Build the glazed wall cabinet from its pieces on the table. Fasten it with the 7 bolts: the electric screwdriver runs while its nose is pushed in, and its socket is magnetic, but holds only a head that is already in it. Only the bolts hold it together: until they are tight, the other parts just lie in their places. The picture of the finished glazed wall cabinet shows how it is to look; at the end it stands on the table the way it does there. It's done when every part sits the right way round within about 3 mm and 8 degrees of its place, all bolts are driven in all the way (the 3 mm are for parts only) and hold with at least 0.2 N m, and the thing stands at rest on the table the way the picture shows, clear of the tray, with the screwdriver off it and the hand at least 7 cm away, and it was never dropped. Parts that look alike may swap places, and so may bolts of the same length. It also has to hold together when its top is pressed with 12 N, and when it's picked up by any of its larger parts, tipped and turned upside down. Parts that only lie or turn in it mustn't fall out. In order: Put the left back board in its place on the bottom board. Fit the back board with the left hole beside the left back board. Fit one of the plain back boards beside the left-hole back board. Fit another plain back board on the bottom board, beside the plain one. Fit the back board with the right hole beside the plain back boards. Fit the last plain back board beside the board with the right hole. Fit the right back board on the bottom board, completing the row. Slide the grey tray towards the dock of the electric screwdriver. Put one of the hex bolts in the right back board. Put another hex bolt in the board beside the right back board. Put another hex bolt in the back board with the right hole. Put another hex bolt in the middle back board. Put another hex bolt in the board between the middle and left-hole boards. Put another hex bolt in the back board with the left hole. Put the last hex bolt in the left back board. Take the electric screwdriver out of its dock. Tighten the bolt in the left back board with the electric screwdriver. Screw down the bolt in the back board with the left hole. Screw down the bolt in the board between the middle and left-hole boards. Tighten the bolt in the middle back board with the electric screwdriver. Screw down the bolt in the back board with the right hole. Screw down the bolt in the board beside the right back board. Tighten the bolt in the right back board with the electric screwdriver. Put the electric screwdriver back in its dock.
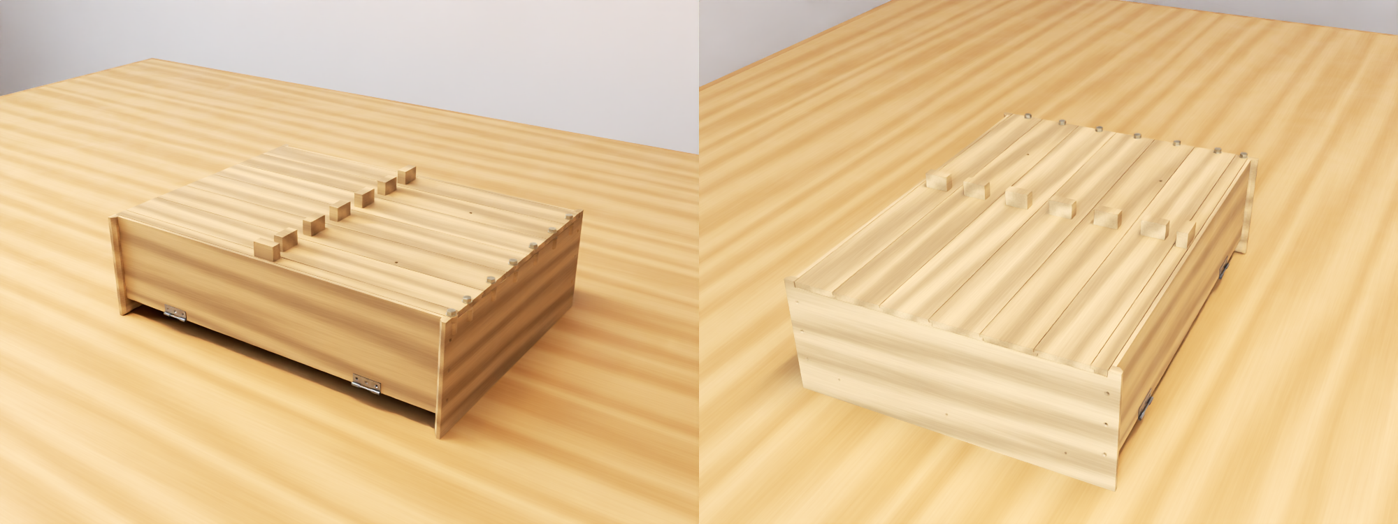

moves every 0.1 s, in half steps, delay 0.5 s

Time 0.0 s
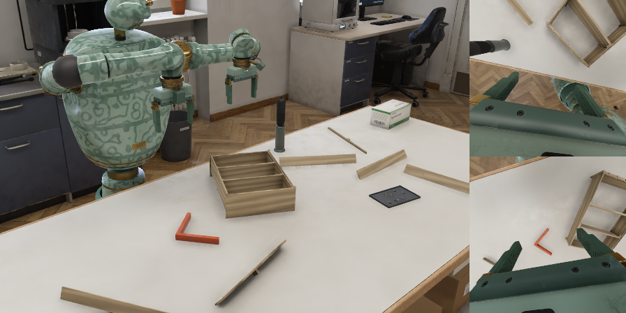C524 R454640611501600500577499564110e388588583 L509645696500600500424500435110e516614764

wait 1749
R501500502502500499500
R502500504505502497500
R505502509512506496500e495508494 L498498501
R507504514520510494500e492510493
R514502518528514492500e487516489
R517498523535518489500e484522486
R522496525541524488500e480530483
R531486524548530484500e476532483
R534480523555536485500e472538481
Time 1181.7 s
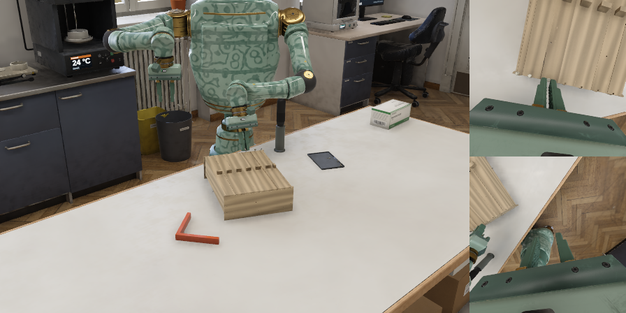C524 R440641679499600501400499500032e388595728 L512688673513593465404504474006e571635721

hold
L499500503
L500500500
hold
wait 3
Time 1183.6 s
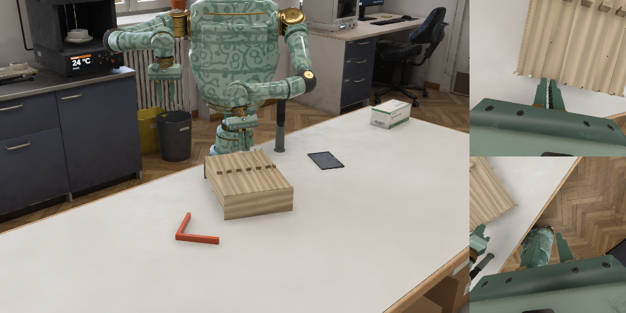C524 R440641679499600501400499500032e388595728 L512688673513593465404504474006e571635722

hold
hold
hold
hold
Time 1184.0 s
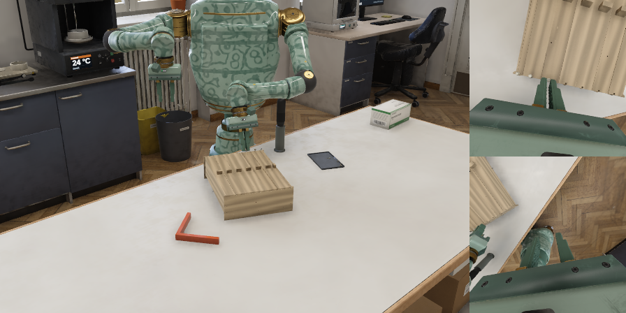C524 R440641679499600501400499500032e388595728 L512688673513593465404504474006e571635722

hold
L500500500500502500514
L500500500500502500506
L500500500500500500500
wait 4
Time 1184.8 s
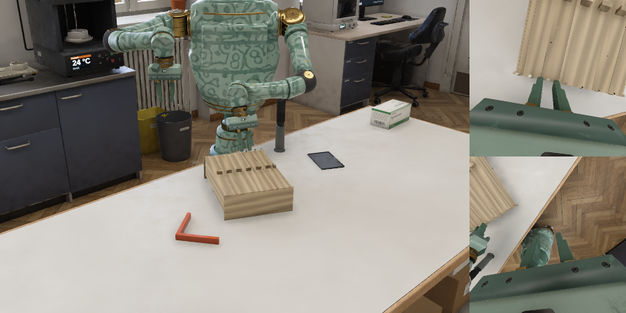C524 R440641679499600501400499500032e388595728 L512688673513593465403504474018e571635722

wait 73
L501498502
L501490502
L500476500
L508462503502498504500
L521452509507494505504
L548466518515488510500
L575492526524482519500
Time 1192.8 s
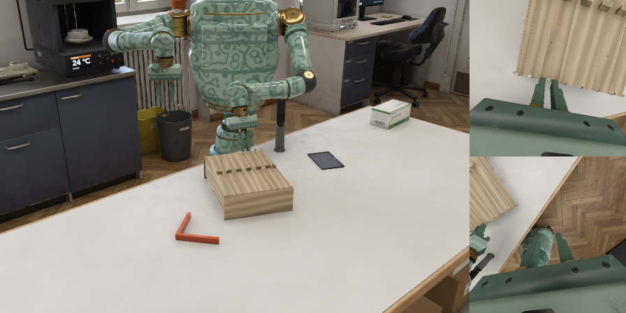C524 R440641679499600501400499500032e388595728 L512688673513593465403504474012e571635722

L591514531528478524500
L595520534531478524500
L593520535531478524500
L592520538531478524503
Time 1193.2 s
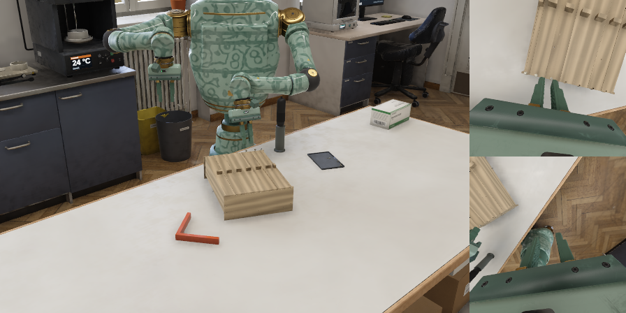C524 R440641679499600501400499500032e388595728 L515679675511594469404502472016e574633720

L592520538531476524500
L594518537531476524500
L593518535531478524500
L592518533531478524504
